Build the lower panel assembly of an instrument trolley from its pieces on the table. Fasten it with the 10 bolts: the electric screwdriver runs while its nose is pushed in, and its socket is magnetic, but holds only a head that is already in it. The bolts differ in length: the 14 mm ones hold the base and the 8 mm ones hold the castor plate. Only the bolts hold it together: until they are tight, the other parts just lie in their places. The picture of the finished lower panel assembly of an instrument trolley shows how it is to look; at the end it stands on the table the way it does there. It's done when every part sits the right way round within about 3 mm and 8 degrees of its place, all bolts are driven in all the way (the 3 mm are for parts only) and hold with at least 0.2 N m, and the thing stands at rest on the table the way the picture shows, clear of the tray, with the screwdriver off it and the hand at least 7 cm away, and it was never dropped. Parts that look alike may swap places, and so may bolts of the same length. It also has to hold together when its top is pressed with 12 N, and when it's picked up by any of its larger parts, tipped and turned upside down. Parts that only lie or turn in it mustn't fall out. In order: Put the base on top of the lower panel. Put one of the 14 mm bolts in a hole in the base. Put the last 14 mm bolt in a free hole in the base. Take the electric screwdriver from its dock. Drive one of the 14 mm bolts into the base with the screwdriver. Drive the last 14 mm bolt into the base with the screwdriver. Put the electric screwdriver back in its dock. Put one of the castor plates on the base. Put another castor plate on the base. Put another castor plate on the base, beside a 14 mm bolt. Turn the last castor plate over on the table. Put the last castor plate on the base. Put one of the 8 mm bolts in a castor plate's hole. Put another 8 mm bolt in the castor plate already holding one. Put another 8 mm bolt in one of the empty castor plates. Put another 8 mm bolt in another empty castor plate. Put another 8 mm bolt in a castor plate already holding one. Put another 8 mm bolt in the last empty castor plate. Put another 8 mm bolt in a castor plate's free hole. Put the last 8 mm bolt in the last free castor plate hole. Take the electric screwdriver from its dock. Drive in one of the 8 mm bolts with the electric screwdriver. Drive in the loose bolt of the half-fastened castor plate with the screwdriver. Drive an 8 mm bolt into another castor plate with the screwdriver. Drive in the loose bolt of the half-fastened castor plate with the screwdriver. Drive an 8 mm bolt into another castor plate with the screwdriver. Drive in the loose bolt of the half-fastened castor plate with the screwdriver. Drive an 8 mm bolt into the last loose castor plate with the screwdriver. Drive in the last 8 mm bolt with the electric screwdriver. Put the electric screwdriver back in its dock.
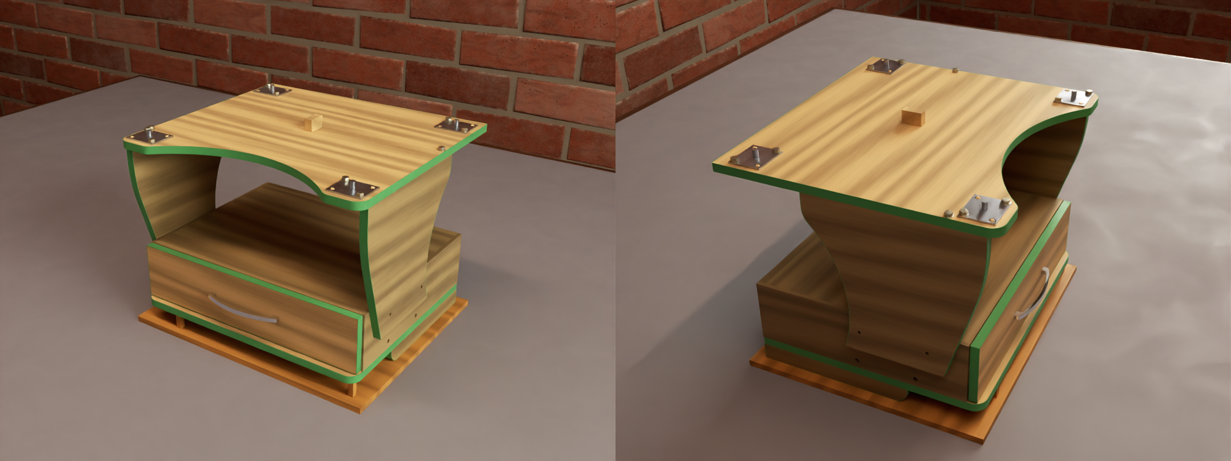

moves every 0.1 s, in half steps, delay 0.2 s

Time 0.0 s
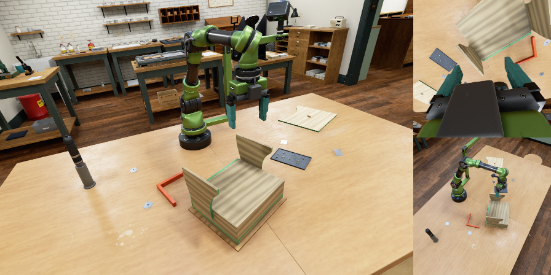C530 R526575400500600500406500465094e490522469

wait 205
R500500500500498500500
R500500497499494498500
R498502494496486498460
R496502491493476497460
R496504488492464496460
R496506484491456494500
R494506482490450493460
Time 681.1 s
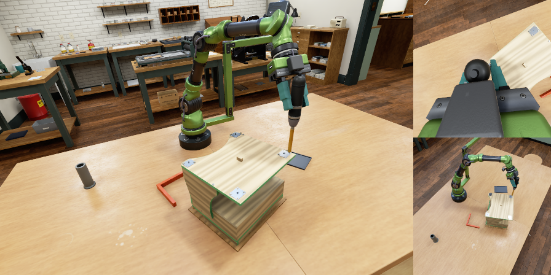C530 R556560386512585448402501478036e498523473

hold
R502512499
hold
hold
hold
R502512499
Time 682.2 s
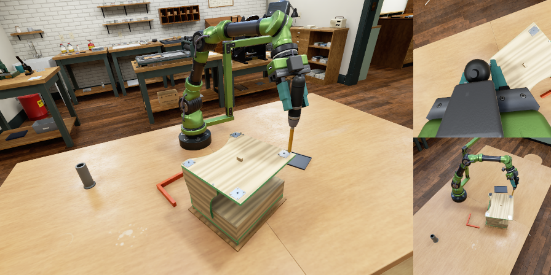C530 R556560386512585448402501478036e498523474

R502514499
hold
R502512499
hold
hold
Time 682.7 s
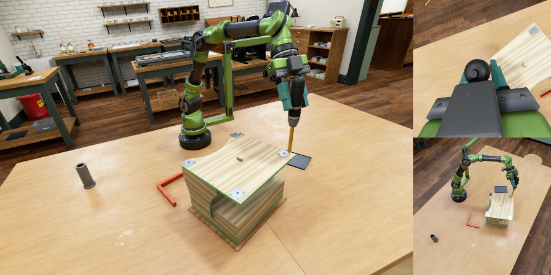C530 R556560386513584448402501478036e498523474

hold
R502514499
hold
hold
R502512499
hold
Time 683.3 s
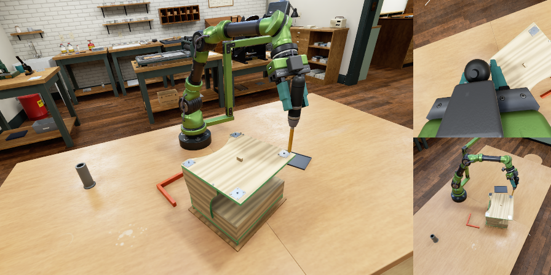C530 R556560386513584448402501478036e498523474

hold
R502514499
hold
hold
hold
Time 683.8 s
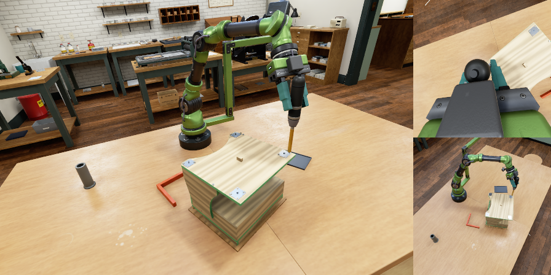C530 R556560386513584448402501478036e498523474

hold
R502512499
hold
hold
hold
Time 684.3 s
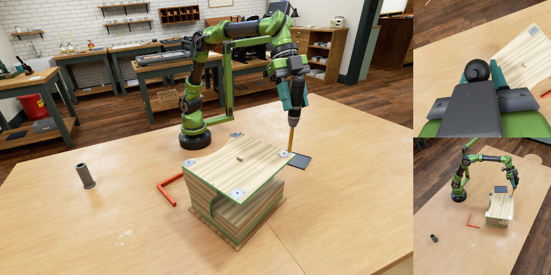C530 R556560386513584448402501478036e498523474

hold
hold
hold
hold
hold
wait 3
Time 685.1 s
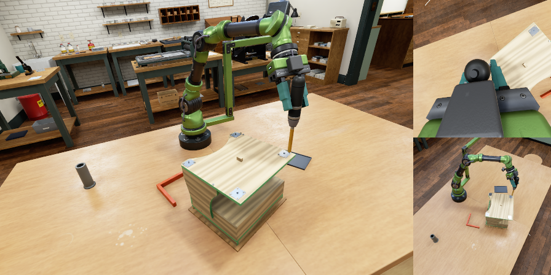C530 R556560386513584448402501478036e498523474

hold
hold
hold
hold
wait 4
R502510499
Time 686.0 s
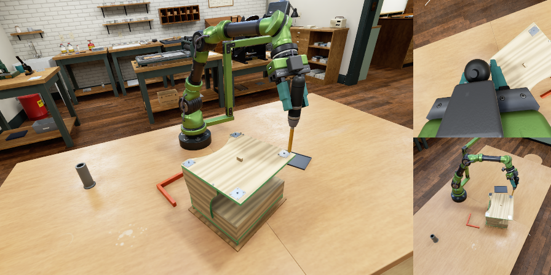C530 R556560386513584448402501478036e498523474

R503508500
R501500502
R500492500
R494488502
R487482502501500502500
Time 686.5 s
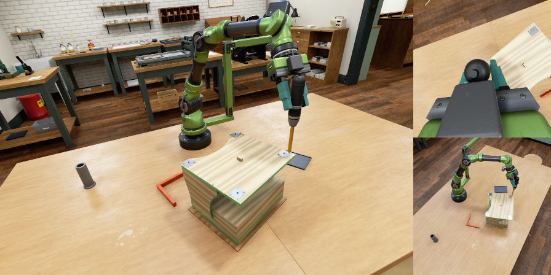C530 R556559386513584448402501478036e498523474

R484482504
R486488505
hold
R501496502
R503498500
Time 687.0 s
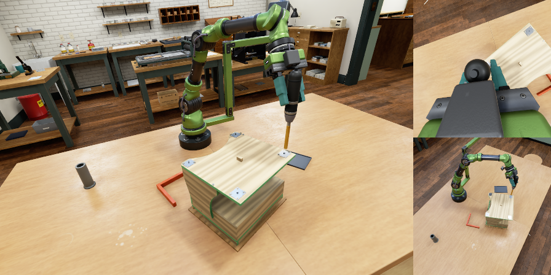C530 R553556387512585449402500478036e497522475

hold
hold
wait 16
R504500499
R508502497
R510504497
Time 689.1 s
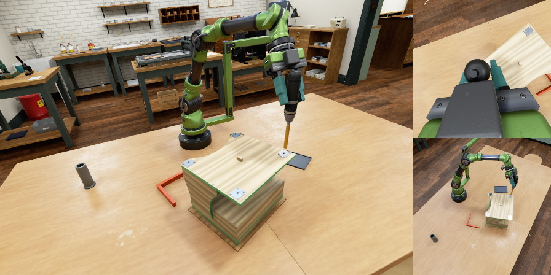C530 R554557387512585449402500478036e497522474

R510502497499500498500
R508502497
R504506499
R502506499
R500504500
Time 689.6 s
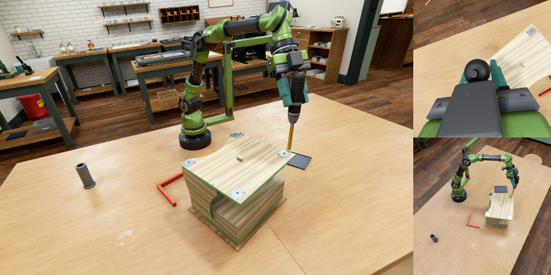C530 R556558386512585448402501478036e498523473

R500504500
R500502500
R502502499
hold
R503502498
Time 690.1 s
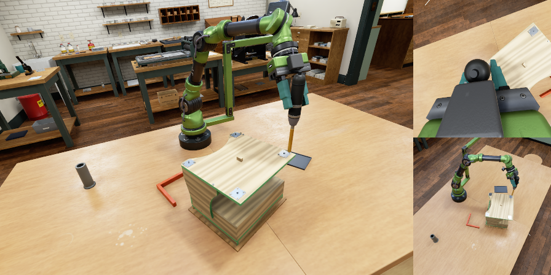C530 R556559386512585448402501478036e498523473

hold
hold
R503502500
R502502503
R500502503
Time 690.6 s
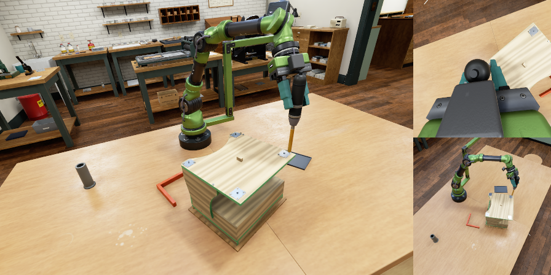C530 R556559386512585449402500478036e499523473

R497502502
hold
R497502500
R498504497
hold
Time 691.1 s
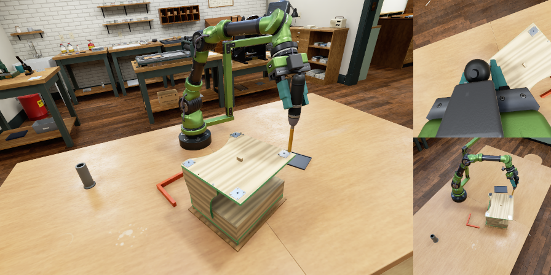C530 R556559386513584448402501478036e498523474

R500502497
R502502496
R503502498
hold
R503502500
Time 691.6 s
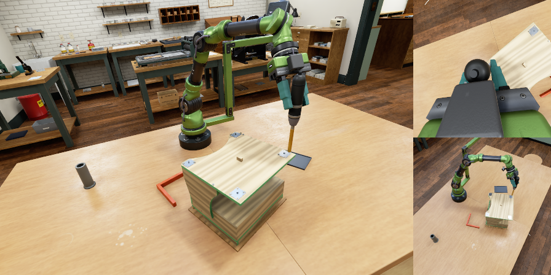C530 R556559386512585449402501478036e499523473

hold
R500502500
hold
R500504500
R502506499
